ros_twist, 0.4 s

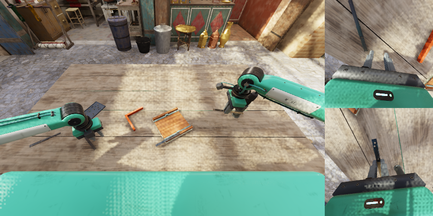R 491 -345 151, 0 0 -100, 99 -17 0, 11. L 377 344 68, 0 0 -100, 50 -87 0, 31. Base. Head 0 52. Camera 129 0 637, 61 0 -79, 0 -100 0

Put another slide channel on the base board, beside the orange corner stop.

right_twist: {linear: {x: 0.080, y: 0.216, z: -0.054}, angular: {x: 0.01, y: 0.00, z: 0.56}}
right_gripper: {position: 0.000}
left_twist: {linear: {x: -0.004, y: 0.176, z: -0.034}, angular: {x: -0.02, y: 0.00, z: 0.73}}
left_gripper: {position: 0.034}
cmd_vel: {linear: {x: 0.000, y: 0.000}, angular: {z: 0.000}}
head: {pan: 0.00, tilt: 0.00}
